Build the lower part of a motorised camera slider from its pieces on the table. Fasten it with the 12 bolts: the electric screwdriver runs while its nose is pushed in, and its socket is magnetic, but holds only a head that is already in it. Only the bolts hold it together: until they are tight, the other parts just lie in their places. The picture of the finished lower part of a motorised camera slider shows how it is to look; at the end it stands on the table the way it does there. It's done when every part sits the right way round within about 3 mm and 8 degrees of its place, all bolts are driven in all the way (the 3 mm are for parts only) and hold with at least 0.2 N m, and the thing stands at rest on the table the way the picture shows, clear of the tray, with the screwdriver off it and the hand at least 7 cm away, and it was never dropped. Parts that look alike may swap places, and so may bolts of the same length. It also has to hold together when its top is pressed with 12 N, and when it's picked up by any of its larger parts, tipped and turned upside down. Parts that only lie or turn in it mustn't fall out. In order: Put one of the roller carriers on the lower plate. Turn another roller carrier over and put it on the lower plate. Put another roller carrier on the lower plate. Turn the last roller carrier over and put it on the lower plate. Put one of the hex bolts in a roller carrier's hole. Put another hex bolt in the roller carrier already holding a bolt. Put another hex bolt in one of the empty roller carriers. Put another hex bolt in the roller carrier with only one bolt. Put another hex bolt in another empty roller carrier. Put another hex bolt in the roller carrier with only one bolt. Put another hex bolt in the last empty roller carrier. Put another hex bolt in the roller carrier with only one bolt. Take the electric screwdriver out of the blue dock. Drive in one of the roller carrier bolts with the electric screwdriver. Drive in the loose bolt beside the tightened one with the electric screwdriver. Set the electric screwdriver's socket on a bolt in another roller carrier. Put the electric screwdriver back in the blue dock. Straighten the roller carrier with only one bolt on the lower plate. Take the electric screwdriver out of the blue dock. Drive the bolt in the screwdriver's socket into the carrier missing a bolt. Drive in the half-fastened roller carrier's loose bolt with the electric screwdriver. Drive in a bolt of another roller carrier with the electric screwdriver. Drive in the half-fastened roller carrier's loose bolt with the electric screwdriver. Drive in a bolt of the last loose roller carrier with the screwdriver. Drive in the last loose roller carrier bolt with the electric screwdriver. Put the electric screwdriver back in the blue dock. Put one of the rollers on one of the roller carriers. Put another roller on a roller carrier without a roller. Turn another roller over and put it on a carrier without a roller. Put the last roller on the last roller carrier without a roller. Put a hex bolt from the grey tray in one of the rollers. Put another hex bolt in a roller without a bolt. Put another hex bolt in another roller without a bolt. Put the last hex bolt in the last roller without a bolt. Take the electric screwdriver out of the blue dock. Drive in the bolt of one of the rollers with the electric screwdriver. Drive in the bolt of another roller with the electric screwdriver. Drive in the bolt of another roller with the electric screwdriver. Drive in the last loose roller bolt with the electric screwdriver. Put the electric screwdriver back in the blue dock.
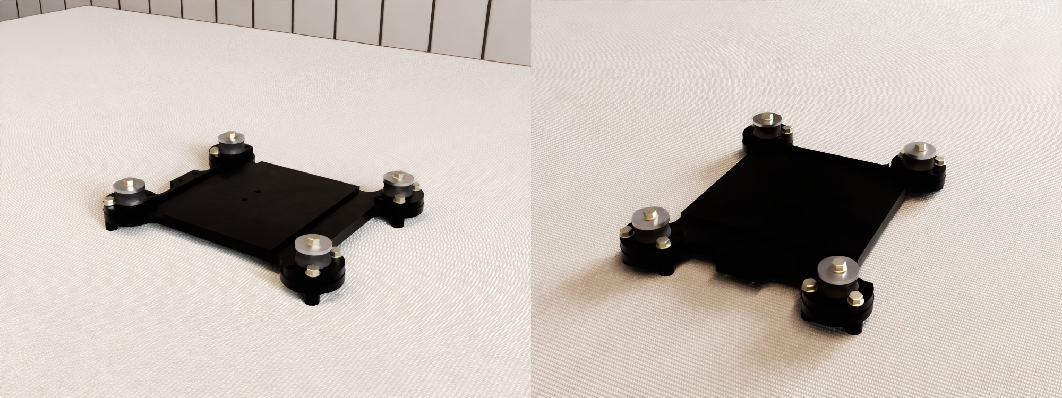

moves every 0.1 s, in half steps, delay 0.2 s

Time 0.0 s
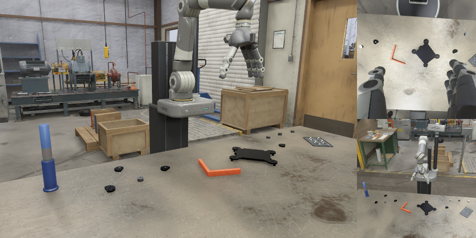C513 R564513525500600500587500550152t500408676i530590678m500590678r470590678e513434609

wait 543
Ri500502499r500502499
Ri500510495r500510495
Ri500520490r500520490
Ri500523487r500523487
Ri500525484r500525484
Ri500516489r500516489
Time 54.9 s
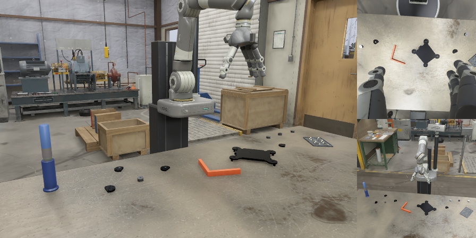C513 R564513525500600500587500550152t500408676i530607670m500590678r470607670e513434609

Ri500511492r500511492
hold
hold
hold
